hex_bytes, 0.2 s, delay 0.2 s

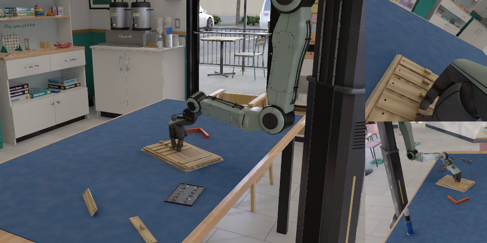R -30 601 1671, -5 100 3, -47 -5 88, 4, tips 19 38 149, 22 69 150, 8 54 76, -13 52 68. Base. Camera 637, 0 28 96, 100 1 0

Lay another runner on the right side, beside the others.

8037EF7D7800800800F3680680C8008038057FF8008008008007F9813800800800
